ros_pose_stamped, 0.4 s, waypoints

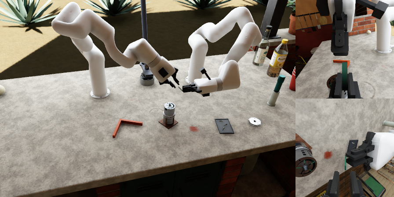R 392 46 245, 19 63 -76, -1 77 64, 17. L 399 124 198, -9 -99 -7, -98 10 -16, 8. Camera 1367 -335 930, -77 19 -61, 24 97 0
right_pose: {position: {x: 0.3916, y: 0.0463, z: 0.2450}, orientation: {x: 0.029, y: 0.937, z: 0.337, w: 0.093}}
right_gripper: {position: 0.0173}
left_pose: {position: {x: 0.3987, y: 0.1241, z: 0.1980}, orientation: {x: 0.446, y: -0.578, z: 0.499, w: 0.466}}
left_gripper: {position: 0.0082}

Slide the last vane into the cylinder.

right_pose: {position: {x: 0.3917, y: 0.0463, z: 0.2450}, orientation: {x: 0.028, y: 0.937, z: 0.337, w: 0.092}}
left_pose: {position: {x: 0.3969, y: 0.1191, z: 0.1990}, orientation: {x: 0.443, y: -0.579, z: 0.498, w: 0.470}}
left_gripper: {position: 0.0000}
